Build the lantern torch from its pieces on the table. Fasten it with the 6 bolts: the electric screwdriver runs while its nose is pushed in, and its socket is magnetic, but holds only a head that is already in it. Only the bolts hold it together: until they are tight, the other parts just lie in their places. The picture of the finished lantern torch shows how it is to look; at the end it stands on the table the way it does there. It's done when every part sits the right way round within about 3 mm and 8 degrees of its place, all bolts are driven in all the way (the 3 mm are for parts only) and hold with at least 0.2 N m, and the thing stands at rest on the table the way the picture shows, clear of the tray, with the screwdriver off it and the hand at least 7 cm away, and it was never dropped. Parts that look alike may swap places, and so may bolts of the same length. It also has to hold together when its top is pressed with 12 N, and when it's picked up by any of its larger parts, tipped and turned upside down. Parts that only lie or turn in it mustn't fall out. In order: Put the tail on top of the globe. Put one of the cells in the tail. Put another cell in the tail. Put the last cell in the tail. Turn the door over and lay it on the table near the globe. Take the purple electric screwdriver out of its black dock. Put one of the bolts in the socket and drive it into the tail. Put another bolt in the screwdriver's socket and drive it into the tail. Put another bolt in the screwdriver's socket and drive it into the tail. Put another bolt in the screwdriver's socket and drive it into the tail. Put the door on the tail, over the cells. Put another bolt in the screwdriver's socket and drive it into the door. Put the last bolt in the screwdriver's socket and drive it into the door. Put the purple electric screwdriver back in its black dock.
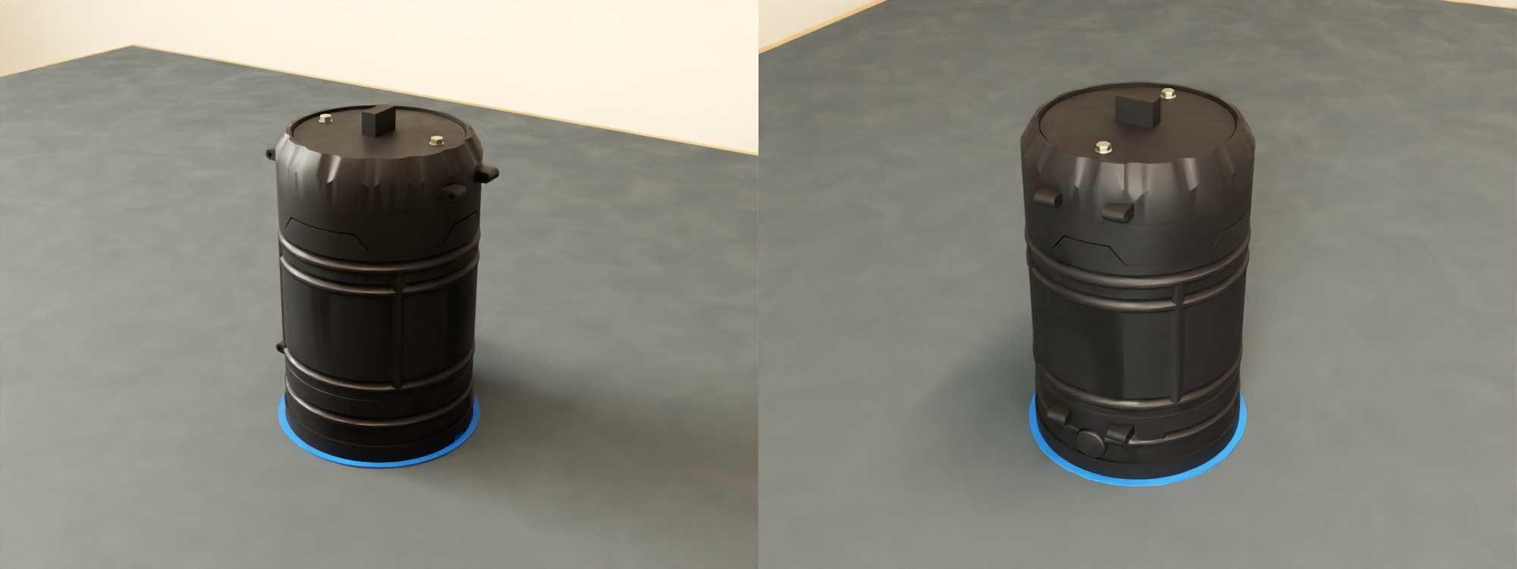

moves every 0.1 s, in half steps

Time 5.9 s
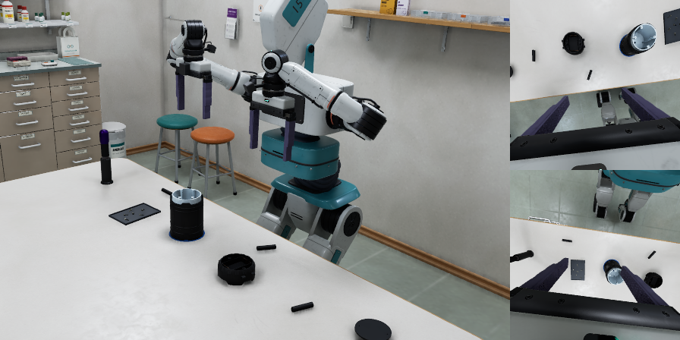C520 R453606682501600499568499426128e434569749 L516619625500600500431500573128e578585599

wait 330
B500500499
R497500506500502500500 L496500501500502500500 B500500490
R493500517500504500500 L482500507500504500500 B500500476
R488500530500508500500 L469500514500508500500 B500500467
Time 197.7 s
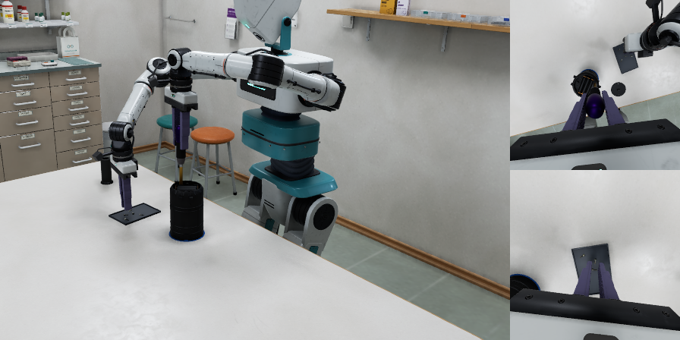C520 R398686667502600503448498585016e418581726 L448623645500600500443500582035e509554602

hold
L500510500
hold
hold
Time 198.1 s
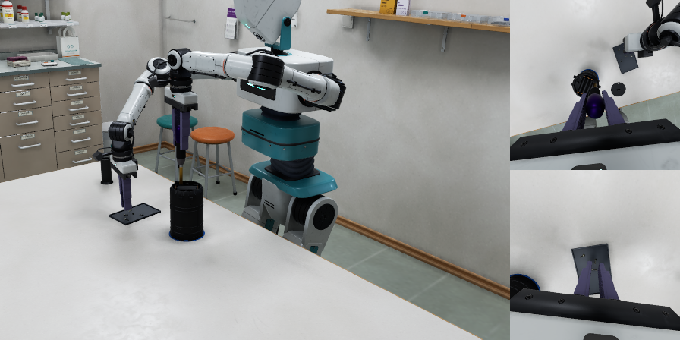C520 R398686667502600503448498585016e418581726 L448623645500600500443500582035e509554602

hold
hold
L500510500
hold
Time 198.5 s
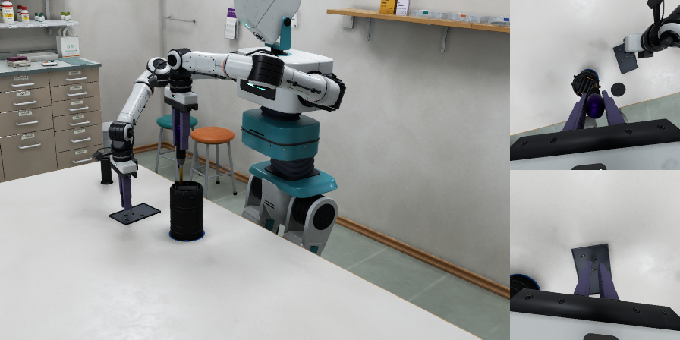C520 R398686667502600503448498585016e418581726 L448623645500600500442500581035e509554602

hold
hold
L500510500
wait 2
L502510500
hold
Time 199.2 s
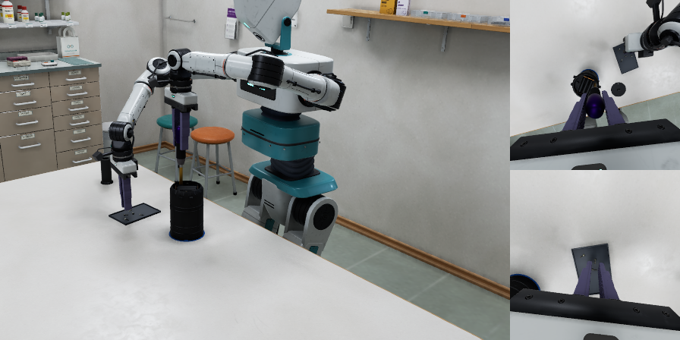C520 R398686667502600503448498585016e418581726 L448623645500600500442500582035e509554602

hold
hold
hold
hold
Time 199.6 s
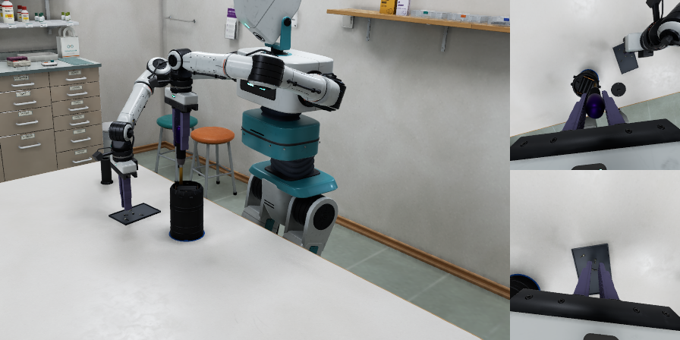C520 R398686667502600503448498585016e418581726 L448623645500600500443500582035e509554602

hold
hold
hold
hold
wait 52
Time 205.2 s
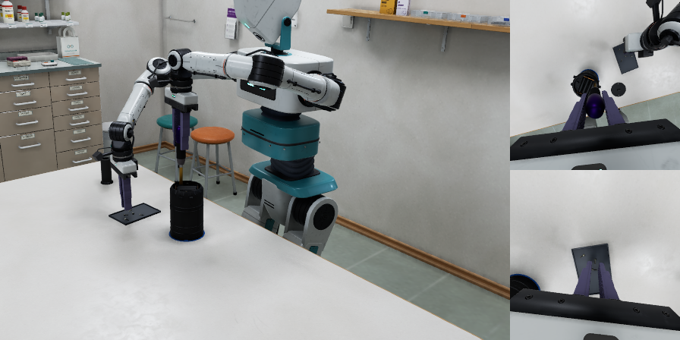C520 R398686667502600503448498585016e418581726 L448623645500600500443500582035e509554602

hold
hold
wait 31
R500502500500502500497
R500502500500502500507
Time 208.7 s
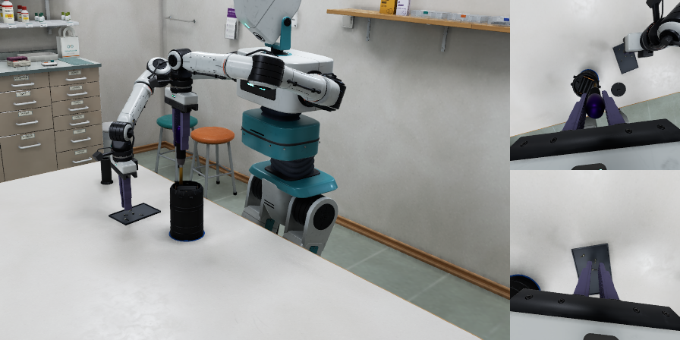C520 R399686667502600503449498586016e418581726 L448623645500600500443500582035e509554602

hold
R500500498500504498500
R501502496500508498500 L500508500
R503504493501518496500 L500502500
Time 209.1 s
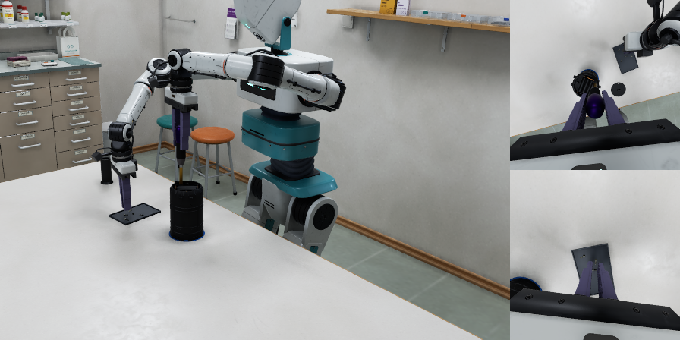C520 R399686666503600503453499588013e418581726 L448623645500600500443500582035e509554602

R506504489501528494500 L500496500
R507504485502538492500 L502488500
R510506482500546490500 L502478500
R510506482500548490500 L502462500
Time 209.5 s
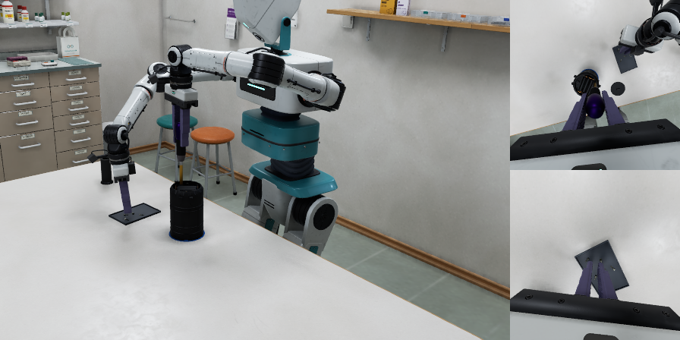C520 R401687663511599502483500598013e419584723 L449619645500600501443499582035e510553602

R510506482502548490500 L500458500
R510506480502548490500 L500460500
R510506482502546492500 L500464500
R507508485501540494500 L500474500
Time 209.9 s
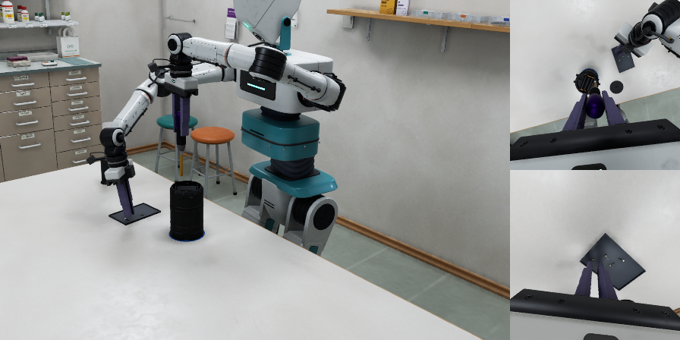C520 R403688658518598498519499598013e421588720 L449611645500600501443499582035e510550603

R505510487499532494500 L500482500
R504512491499520496500 L500490500
R501512496500510498500
R500510498
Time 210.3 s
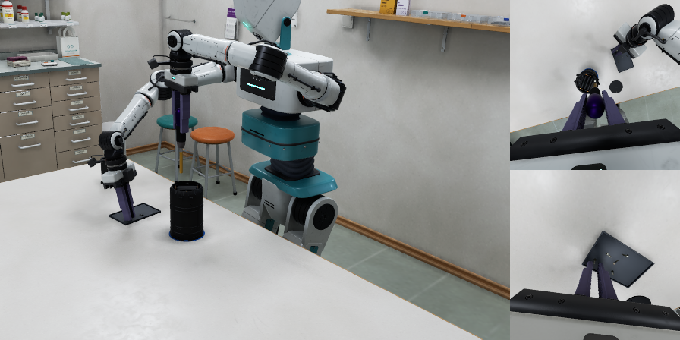C520 R404691657520598495532498595013e422591719 L449610645500600501443499582035e510549603

R500506498
R500504500
hold
hold
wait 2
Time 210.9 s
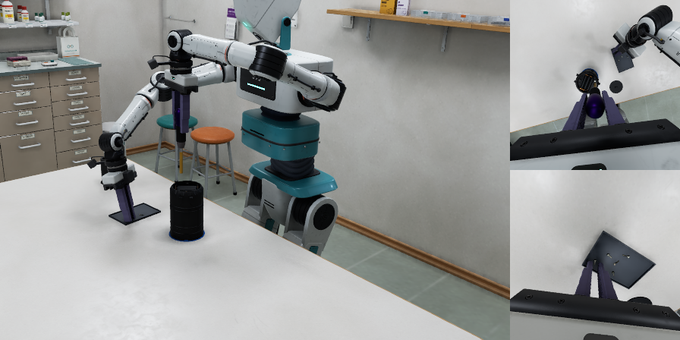C520 R404692657520598495532498595013e422592719 L449610645500600501443500582035e510549603

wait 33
R500502500
R500504500500500500487
hold
hold
hold
hold
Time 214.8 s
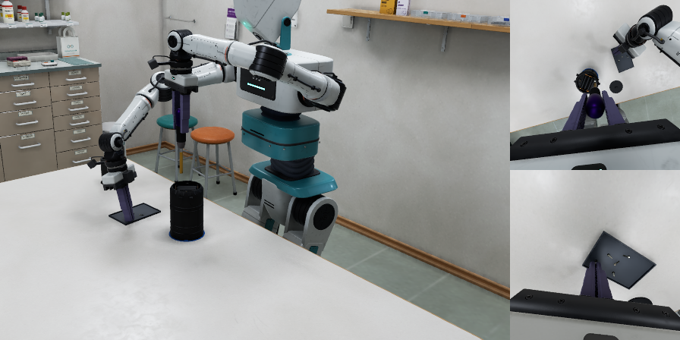C520 R404692656520598495532498595002e422592719 L449610645500600501443500582035e510549603

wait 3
R502500500
R502496502
R499490504
R494488509
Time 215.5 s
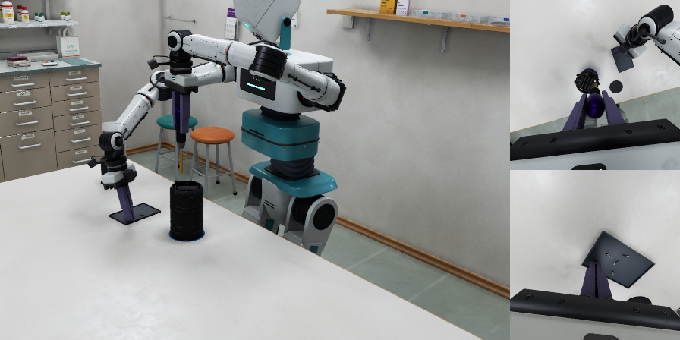C520 R404691657520598495532498595002e422591719 L449610645500600501443499582035e510549603

R491492513
R491500513
R492506509500500500514
R495510503500500500511
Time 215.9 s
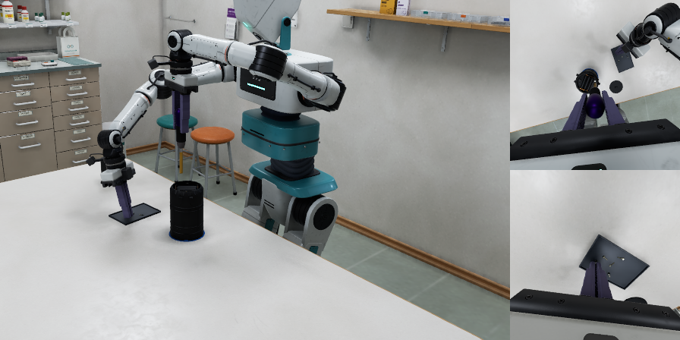C520 R402691659520598495532498595002e421590721 L449610645500600501443500582035e510549603

R500508500
R502504500
L500498500
R500500502501500504500
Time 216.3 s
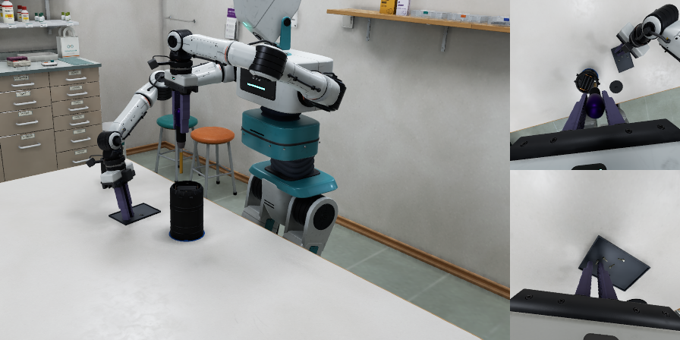C520 R402692659520598495532498595013e421591721 L449610645500600501443499582035e510549603

R500500500502500509500
R500500500505500515500 L500498500
R500500500506500520500
R500500500505500517500e500486498
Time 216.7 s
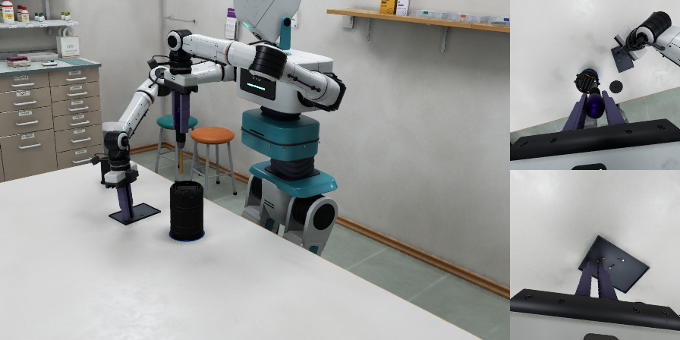C520 R402692659510600499532498595013e421587720 L449610645500600501443500582035e510549603

R500502500504500511500
R500504502503500507500
R500502500
hold
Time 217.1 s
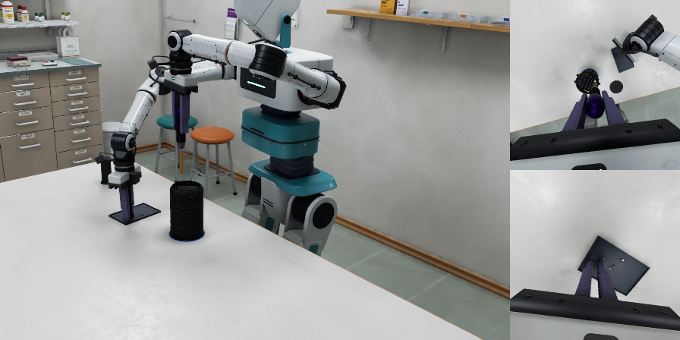C520 R402692659504600501532498595013e421586720 L449610645500600500443500582035e510548603

hold
hold
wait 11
R502500502
hold
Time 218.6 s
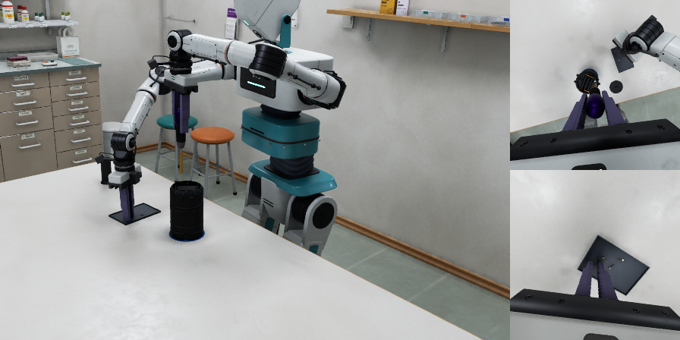C520 R402692660504600501532498595013e421586720 L449610645500600501443500582035e510548603

R501498504
hold
R499498504500500500495
hold
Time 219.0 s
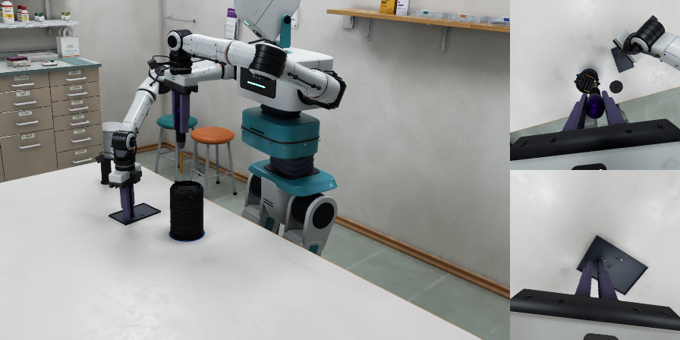C520 R402692660504600500532498595013e420585721 L449610645500600501443500582035e510548603

hold
hold
hold
hold
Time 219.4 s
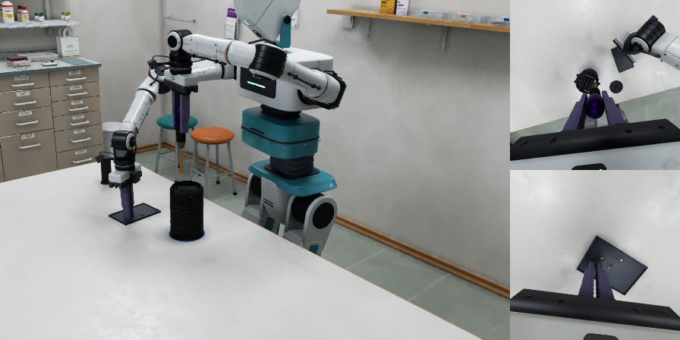C520 R402692660504600501532498595006e420585721 L449610645500600501443500582035e510548603

hold
hold
hold
hold
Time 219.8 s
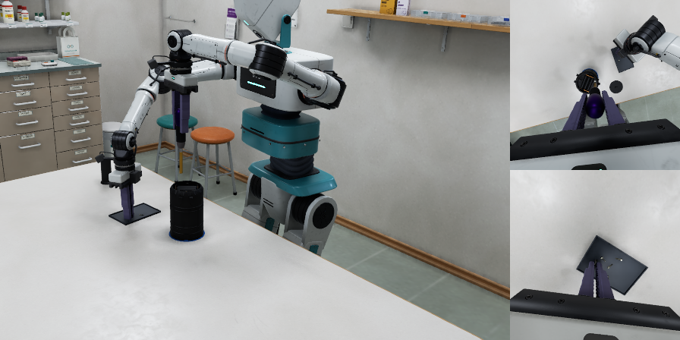C520 R402692660504600501532498595006e420585721 L449610645500600501443500582035e510548603

R498500500
hold
R498502502
R498502502
